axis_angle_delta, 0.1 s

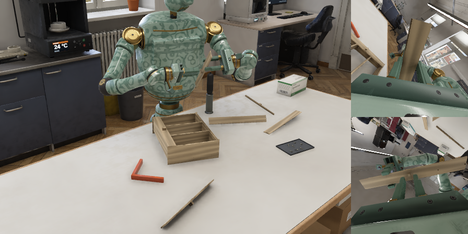R 479 -27 307, 10 99 1, -70 8 -71, 22. L 528 5 352, -16 -99 -5, -70 7 71, 36. Base. Camera 2042 -697 834, -86 31 -41, 34 94 0

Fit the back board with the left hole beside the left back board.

right position: 0.1 1.5 0.1; rotation: 0.13 -0.63 -0.76 0.1
left position: 0.0 0.0 0.0; gripper: 0.0
